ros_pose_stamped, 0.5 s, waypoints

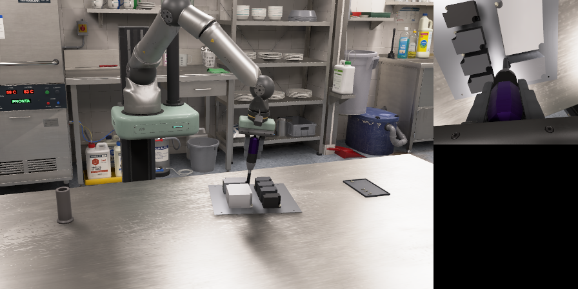R 493 277 151, -11 -6 -99, -31 -95 9, 31. Base. Camera 1755 -285 595, -90 31 -29, 32 95 2
pose: {position: {x: 0.4926, y: 0.2771, z: 0.1513}, orientation: {x: 0.985, y: -0.161, z: -0.052, w: 0.038}}
gripper: {position: 0.0308}
base: {forward: 0.0000, left: 0.0000, turn_left: 0.000}

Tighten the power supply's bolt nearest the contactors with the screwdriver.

pose: {position: {x: 0.4891, y: 0.2747, z: 0.1490}, orientation: {x: 0.985, y: -0.161, z: -0.045, w: 0.032}}
gripper: {position: 0.0208}
